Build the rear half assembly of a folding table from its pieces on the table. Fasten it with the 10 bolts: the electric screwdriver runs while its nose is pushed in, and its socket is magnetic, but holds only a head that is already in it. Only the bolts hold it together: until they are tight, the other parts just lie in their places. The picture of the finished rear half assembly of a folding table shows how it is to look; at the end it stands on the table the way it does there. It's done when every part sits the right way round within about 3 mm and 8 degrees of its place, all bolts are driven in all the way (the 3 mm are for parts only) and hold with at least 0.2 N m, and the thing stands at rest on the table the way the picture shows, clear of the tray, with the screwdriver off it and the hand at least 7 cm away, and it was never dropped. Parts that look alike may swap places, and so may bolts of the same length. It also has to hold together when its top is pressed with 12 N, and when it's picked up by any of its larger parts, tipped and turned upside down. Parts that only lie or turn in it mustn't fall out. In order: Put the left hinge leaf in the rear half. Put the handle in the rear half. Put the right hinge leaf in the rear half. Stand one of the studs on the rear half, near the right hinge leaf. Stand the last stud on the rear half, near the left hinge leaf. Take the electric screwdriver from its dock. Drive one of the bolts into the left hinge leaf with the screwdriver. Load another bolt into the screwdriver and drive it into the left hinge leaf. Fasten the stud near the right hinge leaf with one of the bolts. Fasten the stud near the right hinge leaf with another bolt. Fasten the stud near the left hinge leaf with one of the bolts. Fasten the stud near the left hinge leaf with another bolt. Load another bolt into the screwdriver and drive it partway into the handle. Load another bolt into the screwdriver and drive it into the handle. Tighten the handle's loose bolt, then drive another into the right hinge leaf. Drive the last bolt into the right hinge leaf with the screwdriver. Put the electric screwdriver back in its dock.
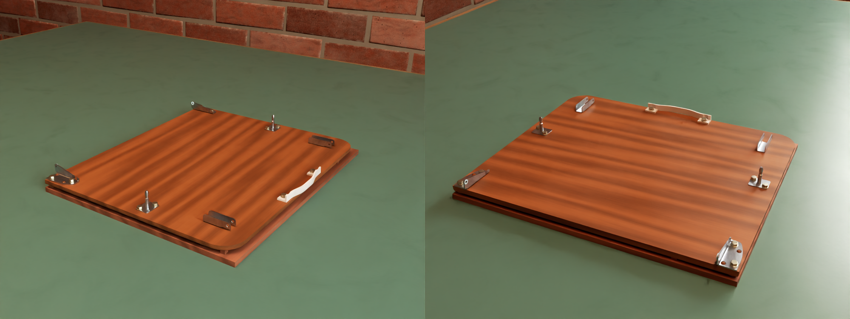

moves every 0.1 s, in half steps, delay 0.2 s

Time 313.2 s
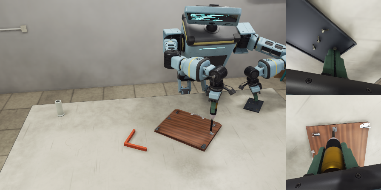C531 R586704545501600499456500410035e535653603 L681745628531595498508500600002e736677652

hold
R500500500
R500502500
R499502498
hold
R502500499
R502502499
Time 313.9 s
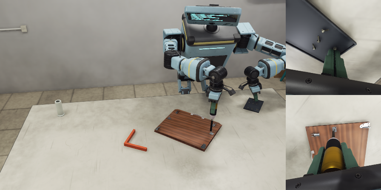C531 R586705544501600499456500410035e535654603 L681745628531595498508500600002e736677652

R500500500
hold
hold
hold
hold
